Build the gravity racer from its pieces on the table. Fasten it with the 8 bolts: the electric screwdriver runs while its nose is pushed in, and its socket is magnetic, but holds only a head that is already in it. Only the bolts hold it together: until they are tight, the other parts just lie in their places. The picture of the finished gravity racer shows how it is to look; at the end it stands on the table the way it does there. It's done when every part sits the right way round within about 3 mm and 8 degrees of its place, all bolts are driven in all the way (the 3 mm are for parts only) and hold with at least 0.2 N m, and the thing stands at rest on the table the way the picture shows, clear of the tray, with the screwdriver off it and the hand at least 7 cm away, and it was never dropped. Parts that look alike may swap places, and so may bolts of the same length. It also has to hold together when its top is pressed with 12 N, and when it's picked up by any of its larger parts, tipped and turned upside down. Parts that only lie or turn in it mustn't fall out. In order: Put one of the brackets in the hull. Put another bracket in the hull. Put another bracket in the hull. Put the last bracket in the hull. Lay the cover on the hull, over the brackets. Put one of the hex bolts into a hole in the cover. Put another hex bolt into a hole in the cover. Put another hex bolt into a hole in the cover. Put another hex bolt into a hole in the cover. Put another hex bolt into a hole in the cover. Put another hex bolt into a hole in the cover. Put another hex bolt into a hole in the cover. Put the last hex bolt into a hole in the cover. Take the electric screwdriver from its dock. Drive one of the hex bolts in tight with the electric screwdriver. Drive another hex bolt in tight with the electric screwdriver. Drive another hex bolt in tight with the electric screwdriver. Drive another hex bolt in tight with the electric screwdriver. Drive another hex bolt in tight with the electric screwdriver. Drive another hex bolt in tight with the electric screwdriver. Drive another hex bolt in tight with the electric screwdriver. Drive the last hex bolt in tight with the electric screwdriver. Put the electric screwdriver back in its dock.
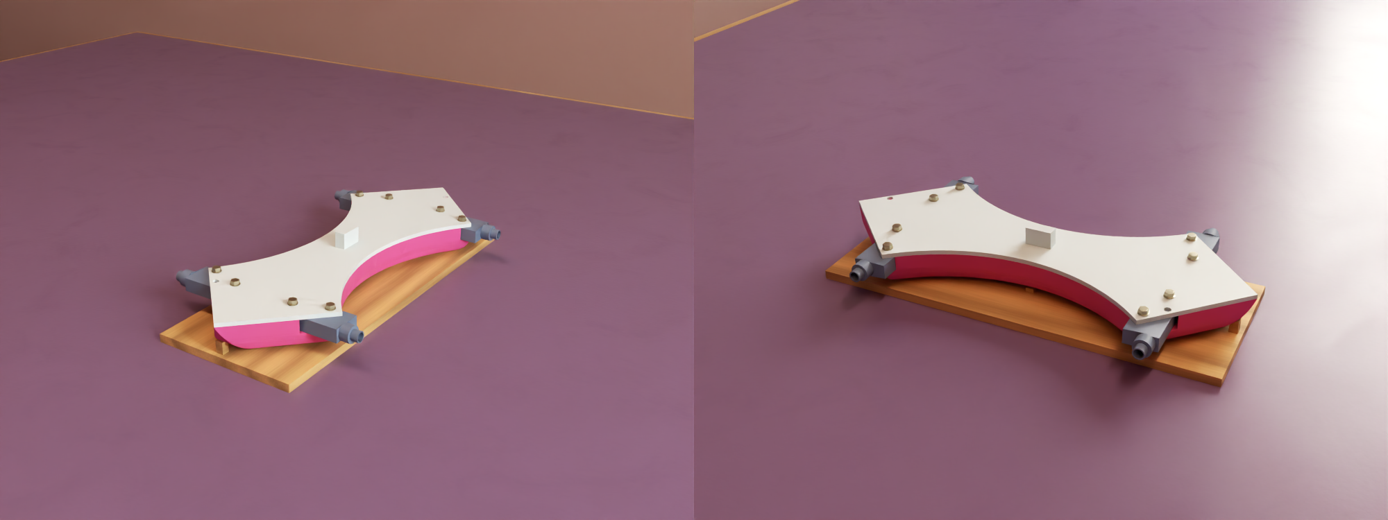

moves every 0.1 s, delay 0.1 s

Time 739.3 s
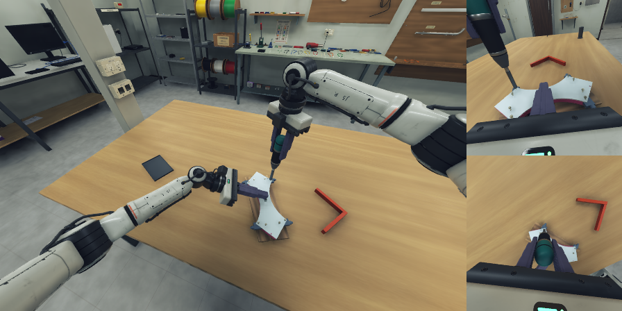C543 R540594352499600501550501414036e589538296 L531627329593537496497499400000e419589277 E500544

hold
hold
hold
hold
hold
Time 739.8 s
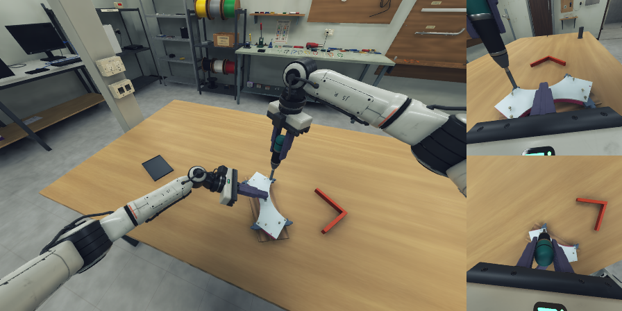C543 R540594352499600501550501414036e589538296 L531627329593537496497499400000e419589277 E500544

hold
hold
hold
hold
hold
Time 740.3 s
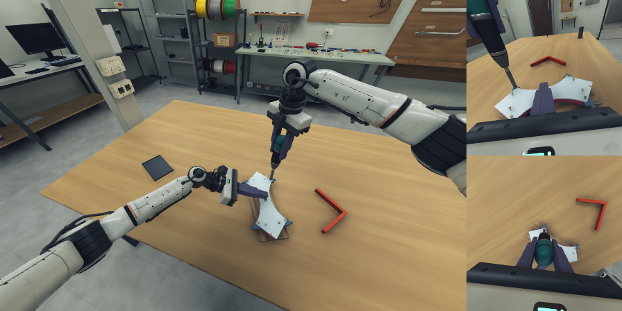C543 R540594352499600501550501414036e589538296 L531627329593537496497499400000e419589277 E500544

hold
hold
hold
hold
hold
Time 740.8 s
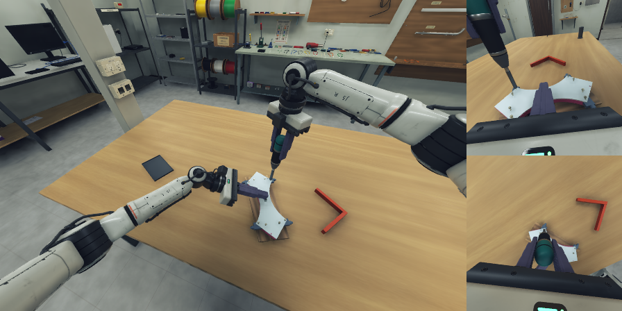C543 R540594352499600501550501414036e589538296 L531627329593537496497499400000e419589277 E500544

hold
hold
hold
hold
hold
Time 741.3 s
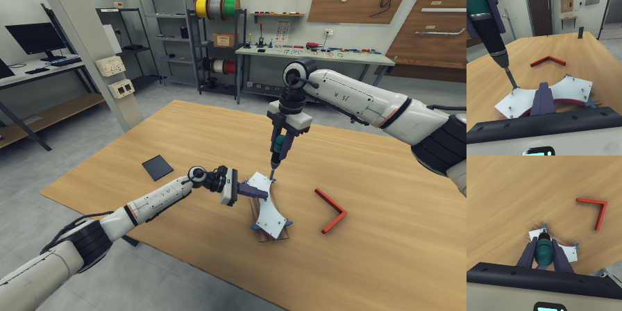C543 R540594352499600501550501414036e589538296 L531627329593537496497499400000e419589277 E500544

hold
hold
hold
hold
hold
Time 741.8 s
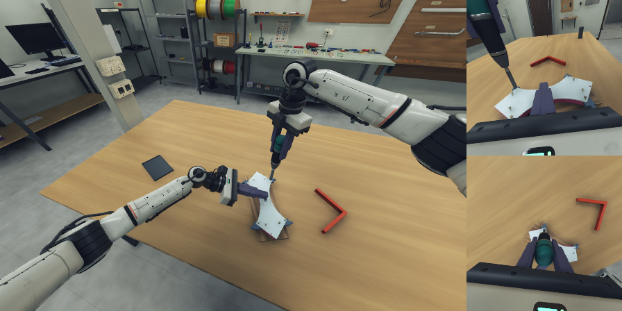C543 R540594352499600501550501414036e589538296 L531627329593537496497499400000e419589277 E500544

hold
hold
hold
hold
hold
hold
